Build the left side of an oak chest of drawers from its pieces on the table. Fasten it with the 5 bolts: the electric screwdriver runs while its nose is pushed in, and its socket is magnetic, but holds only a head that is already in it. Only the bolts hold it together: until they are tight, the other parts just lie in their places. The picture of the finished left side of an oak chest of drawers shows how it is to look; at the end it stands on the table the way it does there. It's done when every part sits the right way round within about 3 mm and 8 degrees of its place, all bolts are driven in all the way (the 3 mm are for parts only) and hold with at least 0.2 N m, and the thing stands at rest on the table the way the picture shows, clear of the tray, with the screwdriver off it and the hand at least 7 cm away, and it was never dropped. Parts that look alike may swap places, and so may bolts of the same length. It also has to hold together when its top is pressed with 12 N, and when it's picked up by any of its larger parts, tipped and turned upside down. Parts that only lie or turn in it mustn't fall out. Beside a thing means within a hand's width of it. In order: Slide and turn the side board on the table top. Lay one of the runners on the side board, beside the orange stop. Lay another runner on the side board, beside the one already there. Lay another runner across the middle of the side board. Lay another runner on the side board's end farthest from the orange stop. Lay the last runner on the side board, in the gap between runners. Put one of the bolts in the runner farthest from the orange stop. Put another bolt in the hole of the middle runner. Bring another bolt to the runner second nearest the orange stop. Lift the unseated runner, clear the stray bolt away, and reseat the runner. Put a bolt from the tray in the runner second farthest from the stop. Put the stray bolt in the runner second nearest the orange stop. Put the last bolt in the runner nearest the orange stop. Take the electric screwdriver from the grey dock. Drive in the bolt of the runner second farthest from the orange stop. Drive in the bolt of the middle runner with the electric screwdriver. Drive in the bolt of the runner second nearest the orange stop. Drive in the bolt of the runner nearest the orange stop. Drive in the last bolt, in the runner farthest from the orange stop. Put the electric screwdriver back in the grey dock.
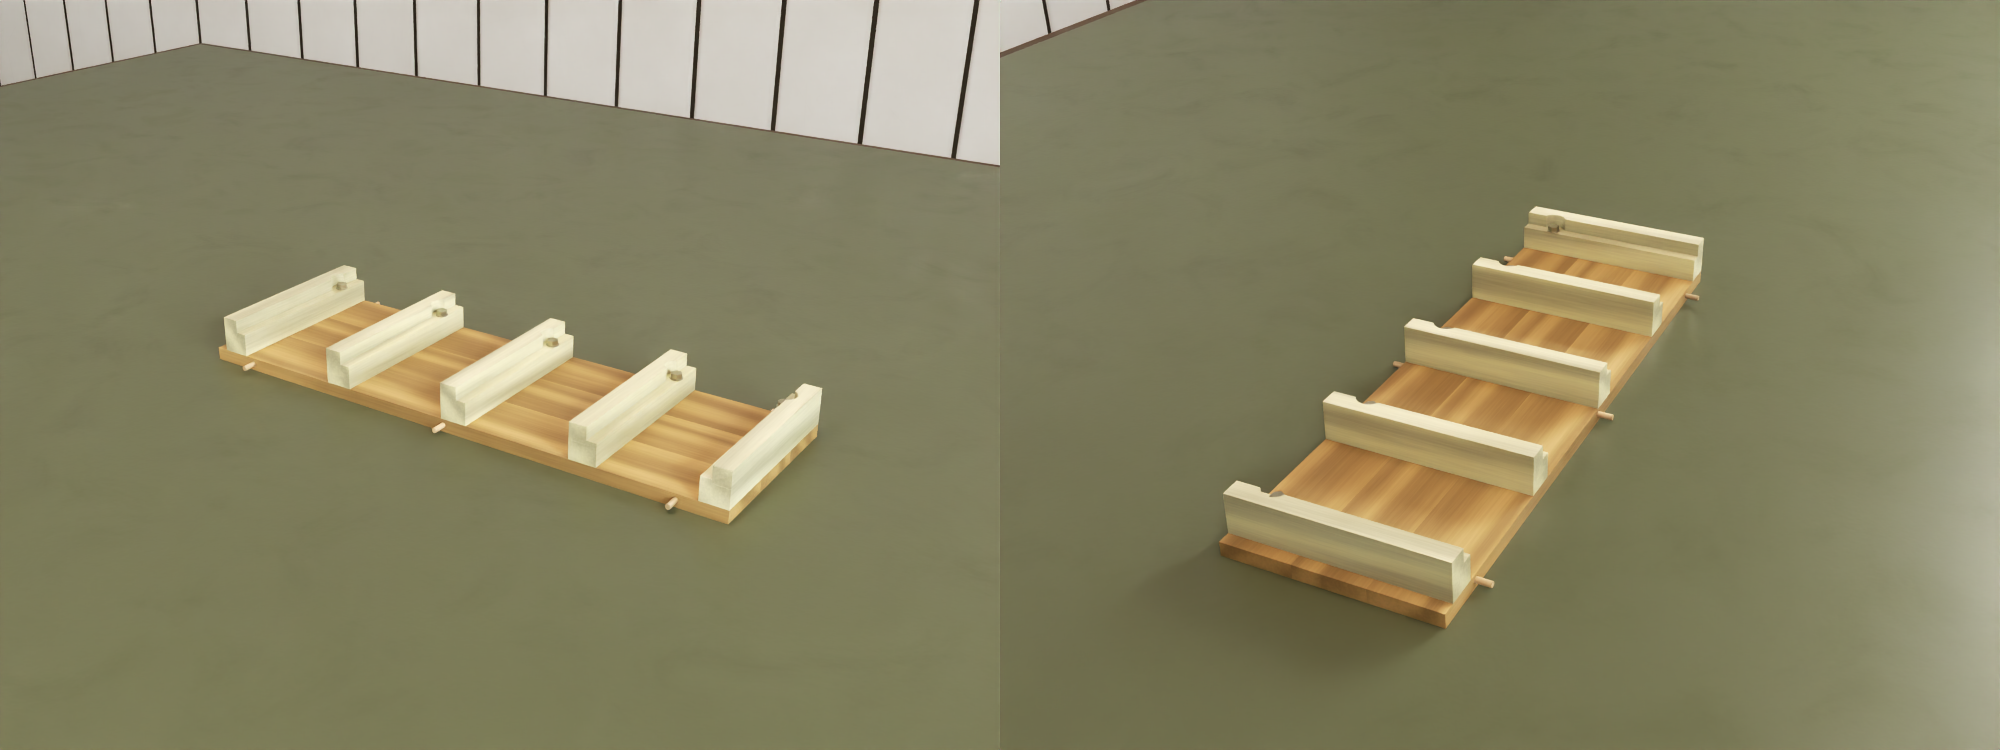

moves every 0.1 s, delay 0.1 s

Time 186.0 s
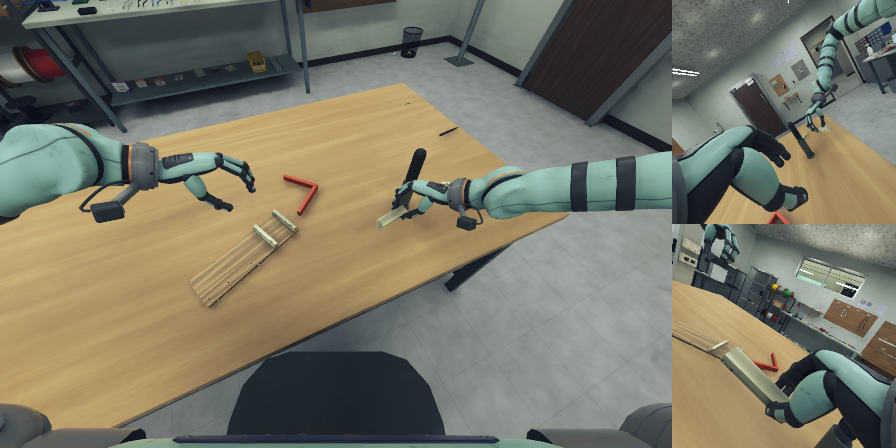C555 R536606332454589498441471576015t512525605i517552605m503553605e615530278 L458576319547588498425538446037t513486605i518436605m504436605e366549257 E500548

R463480491502485509500m500497499 L513491498501507491500
R464479491502485509500 L514491498502507490500
R464480491503485509500 L514492497502507490500
R464480491503485509500 L514492496501507491500e506526513
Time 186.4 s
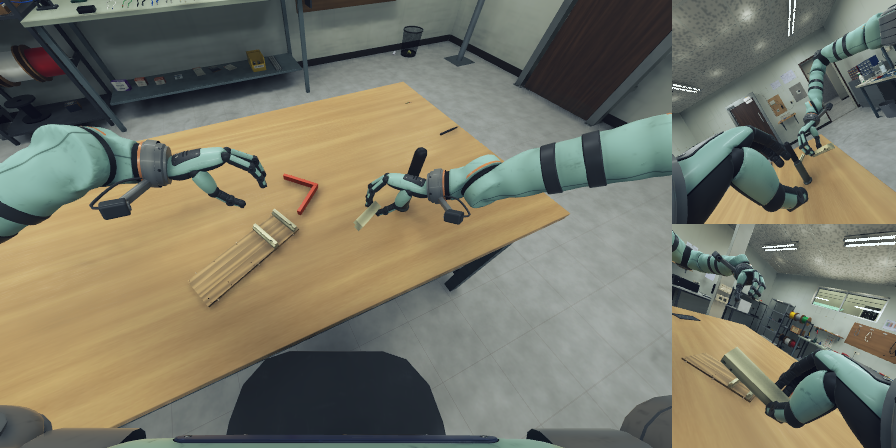C555 R519597328444582489430460560015t512525605i517552605m503553605e604523286 L464572317559581493426550455037t513486605i518436605m504436605e369559261 E500548

R463480491503485510500e474499517 L513492496501507491500
R463481492503485510500 L514492497502507490500
R463478492503485509500 L514491498502507490500
R467480491502486509500 L515495496501506491500
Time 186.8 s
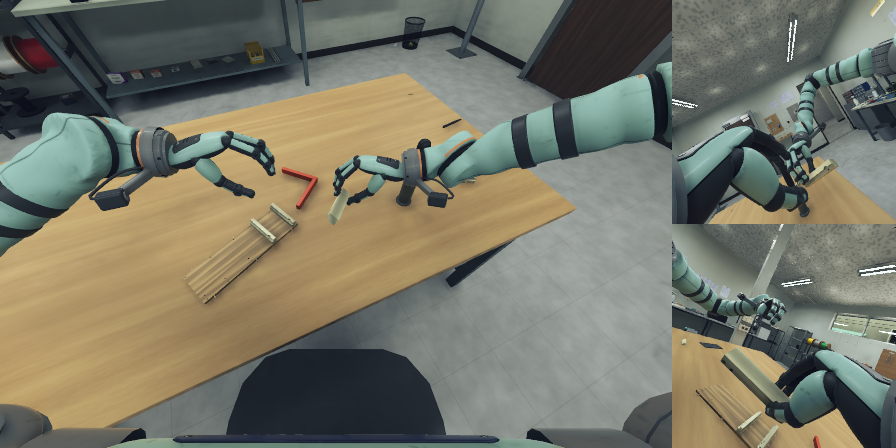C556 R502584323437575479425448540015t512525605i517552605m503553605e594518291 L470565314569572488430561464037t513486605i518436605m504436605e372565263 E500548

R474484492502489507500 L517498495501505493500
R481489494502492505500 L517502496501504495500
R489493497501496504500 L516506497501502497500
R496496499500498502500 L514507498
